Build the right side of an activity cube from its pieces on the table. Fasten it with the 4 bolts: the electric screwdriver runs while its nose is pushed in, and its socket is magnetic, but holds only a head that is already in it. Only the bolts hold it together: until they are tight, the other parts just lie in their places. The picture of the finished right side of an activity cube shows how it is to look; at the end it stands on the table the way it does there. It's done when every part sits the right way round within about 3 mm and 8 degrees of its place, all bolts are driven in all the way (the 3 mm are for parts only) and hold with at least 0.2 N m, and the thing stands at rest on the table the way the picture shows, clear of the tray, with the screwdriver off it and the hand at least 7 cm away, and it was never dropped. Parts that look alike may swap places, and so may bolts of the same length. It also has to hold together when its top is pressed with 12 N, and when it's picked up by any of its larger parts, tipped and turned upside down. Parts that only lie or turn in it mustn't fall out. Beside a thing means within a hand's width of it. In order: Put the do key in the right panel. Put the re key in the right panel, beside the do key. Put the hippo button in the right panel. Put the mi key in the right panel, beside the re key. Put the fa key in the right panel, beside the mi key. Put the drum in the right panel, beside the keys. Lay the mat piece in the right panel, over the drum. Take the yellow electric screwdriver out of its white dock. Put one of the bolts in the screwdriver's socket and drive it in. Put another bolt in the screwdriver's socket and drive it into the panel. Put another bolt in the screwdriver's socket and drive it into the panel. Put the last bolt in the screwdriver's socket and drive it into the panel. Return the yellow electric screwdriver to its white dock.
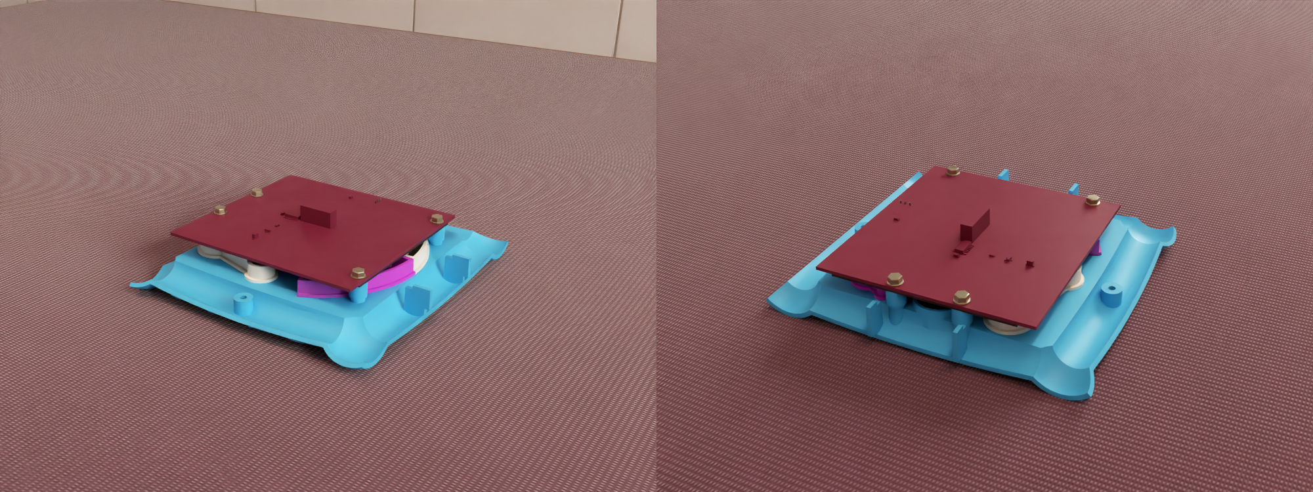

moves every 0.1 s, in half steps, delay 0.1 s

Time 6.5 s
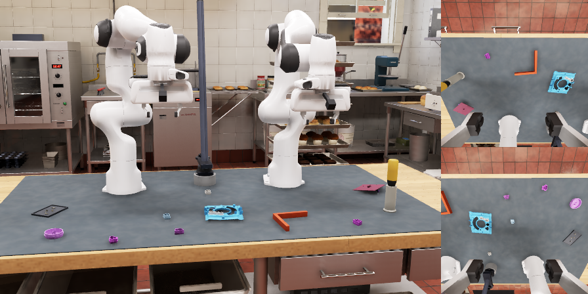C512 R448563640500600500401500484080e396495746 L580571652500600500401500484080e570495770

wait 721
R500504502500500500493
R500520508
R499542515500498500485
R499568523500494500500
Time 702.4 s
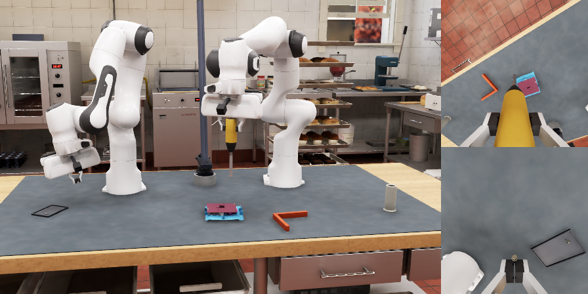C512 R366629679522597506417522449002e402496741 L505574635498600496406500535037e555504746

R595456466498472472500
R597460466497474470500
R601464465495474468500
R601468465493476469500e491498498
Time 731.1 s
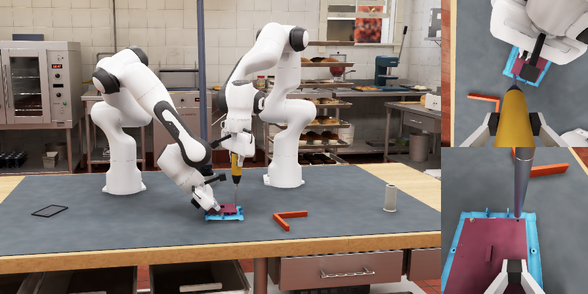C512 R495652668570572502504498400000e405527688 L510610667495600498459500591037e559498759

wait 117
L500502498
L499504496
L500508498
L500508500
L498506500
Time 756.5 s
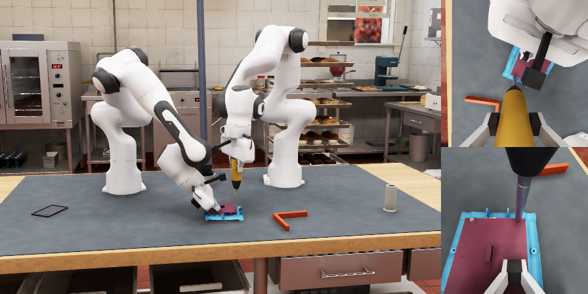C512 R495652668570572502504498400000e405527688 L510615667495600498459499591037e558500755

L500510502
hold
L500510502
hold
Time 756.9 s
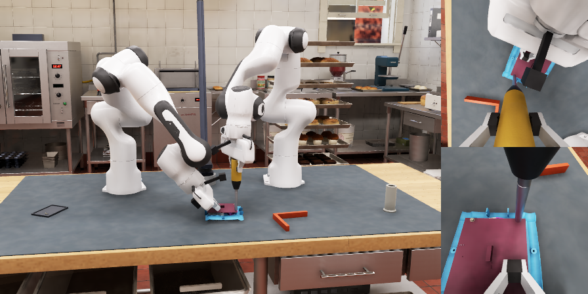C512 R495652668570572502504498400000e405527688 L510615667495600498458500591037e558500755

L500510500
L500512500
hold
hold
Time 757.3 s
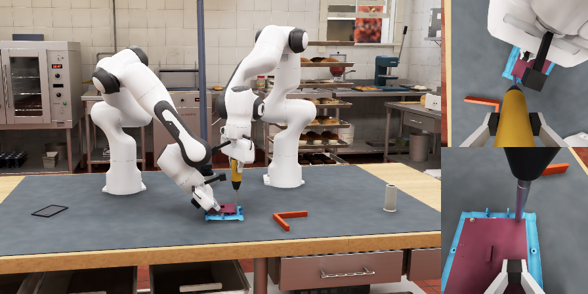C512 R495652668570572502504498400000e405527688 L510615667495600499458499591037e558500755

hold
hold
hold
L500512502
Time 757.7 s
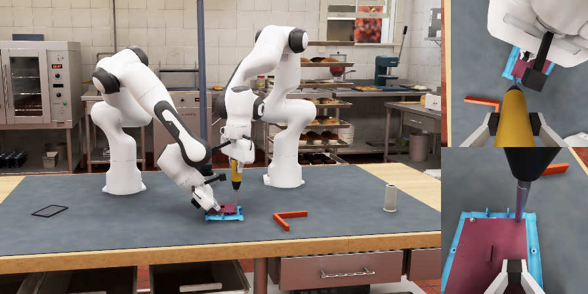C512 R495652668570572502504498400000e405527688 L510615667495600499458499591037e558500755

hold
hold
hold
hold
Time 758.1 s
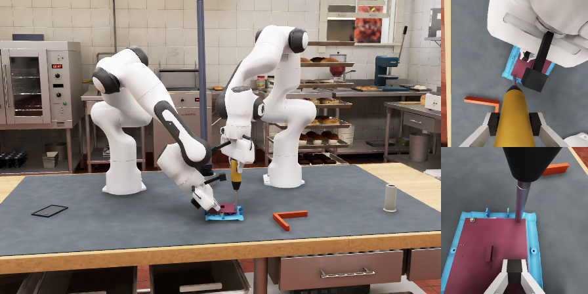C512 R495652668570572502504498400000e405527688 L510615667495600498458499591037e558500755

L500512502
hold
hold
L500512500
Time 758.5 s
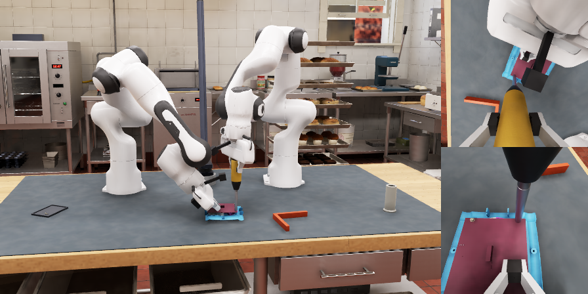C512 R495652668570572502504498400000e405527688 L510616667495600498458500591037e558500755

hold
L500512502
hold
L500512502
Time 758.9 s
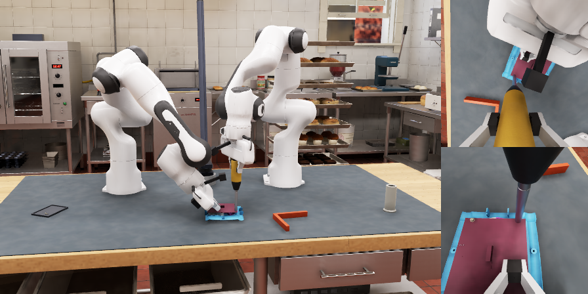C512 R495652668570572502504498400000e405527688 L510616667495600499458499591037e558500755

hold
hold
hold
hold
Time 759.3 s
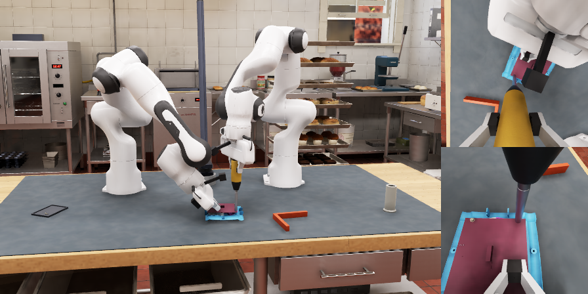C512 R495652668570572502504498400000e405527688 L510616667495600498457499590037e558500755

hold
hold
hold
hold
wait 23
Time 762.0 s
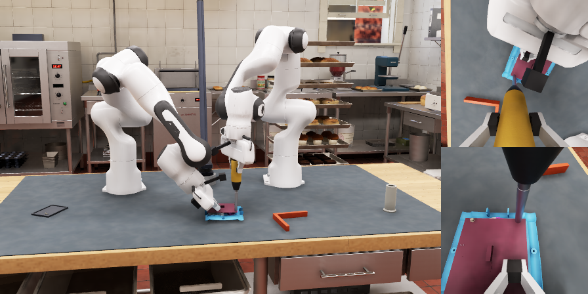C512 R495652668570572502504498400000e405527688 L510616667495600498458500591037e558500755

hold
hold
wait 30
R500502500 L502508502
R500504500 L502502502
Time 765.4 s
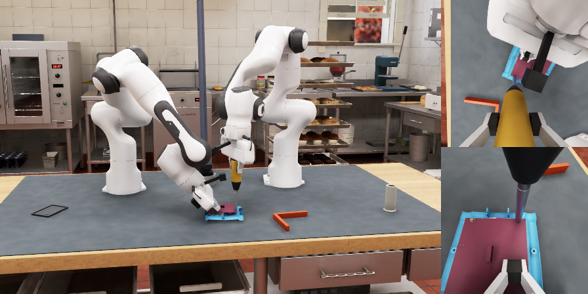C512 R495652668570572502504498400000e405527688 L510616667495600498458500591037e558500755

L502496502
L500492500
L500488500
L500482500
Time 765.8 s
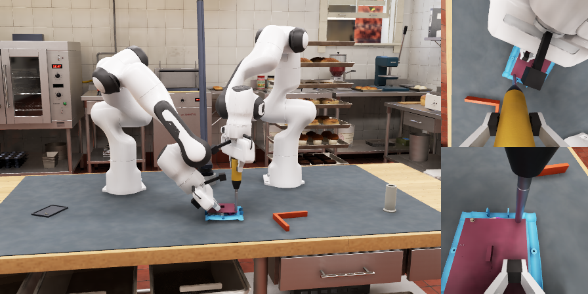C512 R495652668570571502504498400000e405527688 L510615667495600498459500591037e558499756

R500502500
R498498502
R498494502 L500498500
R496486501 L500492500
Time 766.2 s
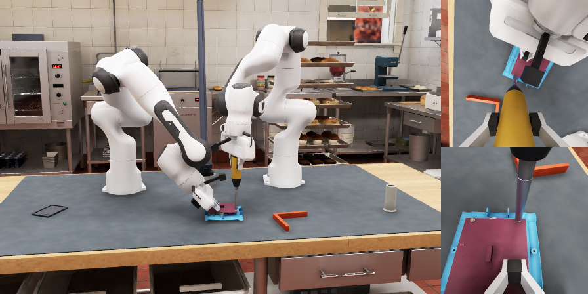C512 R495651668570572502504498400000e405527688 L510613667495600498459500591037e558499757

R487472497 L500474498
R472460492e460472515 L499456494500496500500
R449456481502504502500 L499440488500486500500
R434460470509508502500 L500436482500476500500
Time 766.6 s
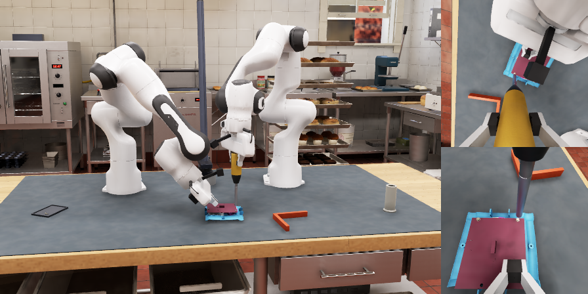C512 R492646667570572502504498400000e401523691 L510608666495600498458500591037e559498759

R430470465515516505500 L496432474500468500500
R433482468522524507500 L495438470502466500500
R438486471525528509500 L494440462500466500500
R443490474525528511500 L490444457500464500500
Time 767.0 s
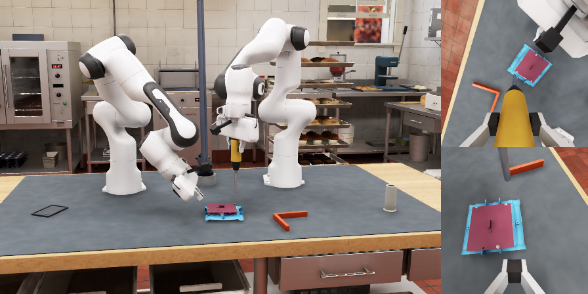C512 R478639661567574502493509401000e392515698 L509595661495600497439499579037e560497762

R447492475523528511500 L489448453500464500500
R450492477523530509514 L491452451500466498500
R450492479523530509507 L492454448500466500500
R449494481521530510500 L490458447498466500500
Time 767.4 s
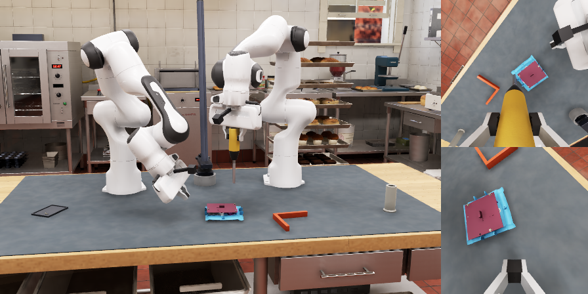C512 R466637656562578502470526408000e393509706 L507584652497600496420500560037e559499757

R447496483521530510500 L492462446498468500500
R445496484521530510500 L491470451500474500500
R445496484521530510500 L492476457500484500500
R445498484521532510500 L492484467500494500500
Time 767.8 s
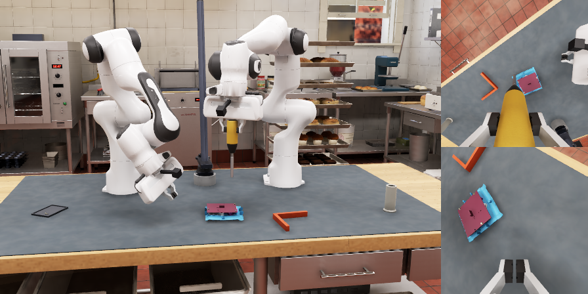C512 R454636652557582501448537423004e393505712 L505576640498600496408500539037e557502750

R443500484519532510500 L496492482498498500500e505506485
R444500486519530510500
R444500488519532510500
R444500490519532510500
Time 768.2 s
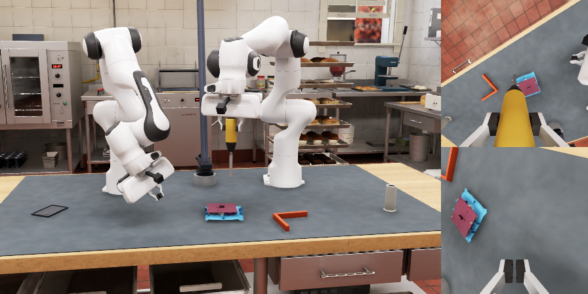C512 R442636649551586501430543444004e393504715 L505574636498600495407500536037e557504746

R445500492519532510500
R443500492516532509506
R441500495516532509500
R442500497517534511500
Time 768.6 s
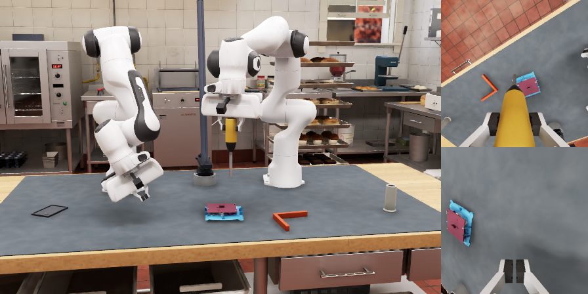C512 R430636647546589501416544469004e392502718 L505574636498600495407500536037e557503746

R444500496515534511500
R444500498514534509500
R445502500514534509500
R445502500514534509500
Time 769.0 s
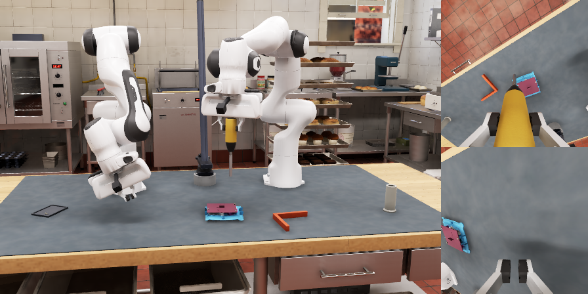C512 R418636647540592501408540498010e391501720 L505574636498600495407500536037e557503746

R443502501512534509500
R441502503512534509500
R442504505512534509500
R444506505512536509500
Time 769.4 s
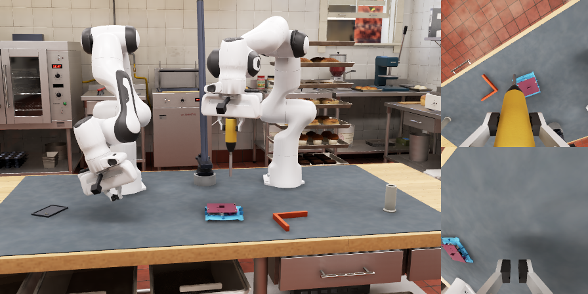C512 R405637647534594501409533525010e389501721 L505574636498600495407500536037e557503746

R444506507510536510500
R444504507510534510500
R442504507510534510500
R442504507510536508500
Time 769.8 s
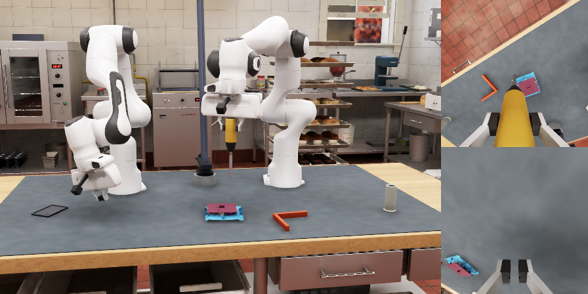C512 R393638648528596501418523552010e388501722 L505574636498600495407500536037e557503746

R443504509508536508500
R443504511509536510500
R445504512509536510500
R446506514506536509500
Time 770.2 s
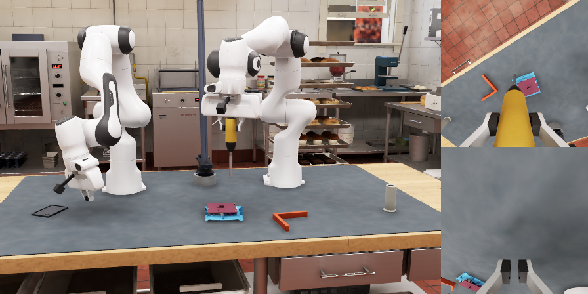C512 R381639650521598501434514574010e385501722 L505574636498600495407500536037e557503746

R446508514506536509500
R444508517506536509500
R445508519504538509500
R447508520504538509500
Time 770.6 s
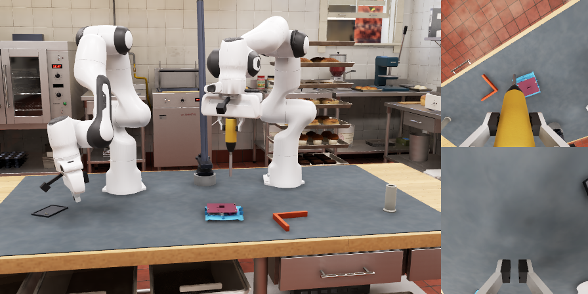C512 R369640654515599501456506590010e383501722 L505574636498600495407500536037e557503746

R448508522504536509500
R446508523504536509500
R446510525502536510500
R448512524502538510500
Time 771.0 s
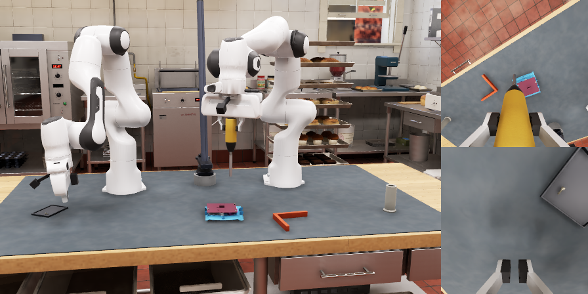C512 R357642658509600501483501598010e381501722 L505574636498600495407500536037e557503746

R449514528502538510500
R448518534502536508500
R442526542500530508500
R444532543499522506500
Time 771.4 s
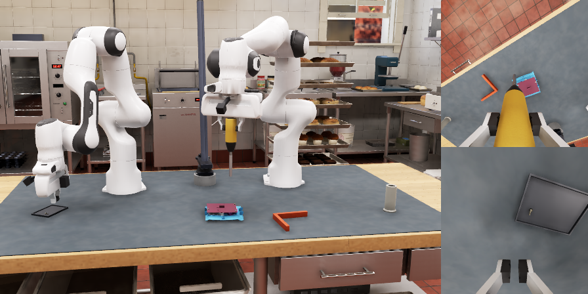C512 R346645665503600501511499599010e378502721 L505574636498600495407500536037e557503746

R460532532501512504500
R477526517
R491516506
hold
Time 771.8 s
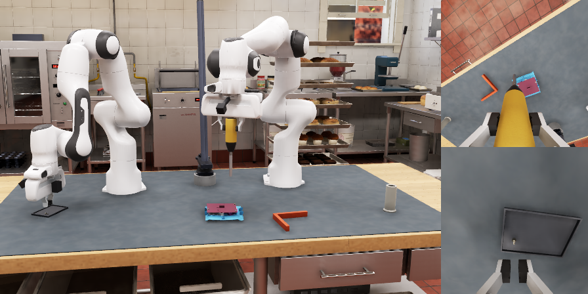C512 R337651672500600501522499598010e373505717 L505574636498600495407500536037e557503746

R500500500
hold
hold
hold
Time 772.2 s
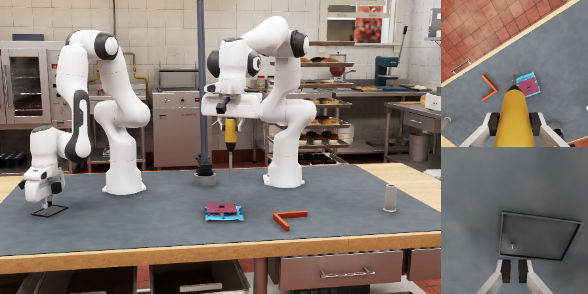C512 R337652672500600501522499598010e373506716 L505574636498600495407500536037e557503746

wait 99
R500504498
R500508498500502500500
R500512498
R500512498
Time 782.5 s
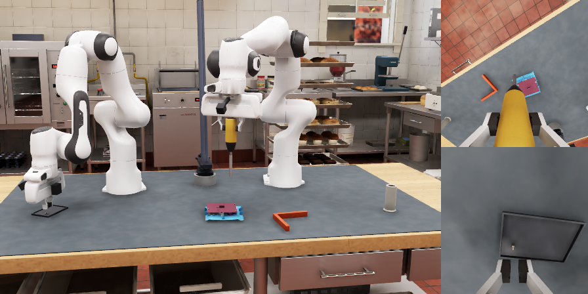C512 R337653672500600501522499597010e373506715 L505574636498600495407500536037e557503746

R500512500
R500510502
R500510500
R500512498
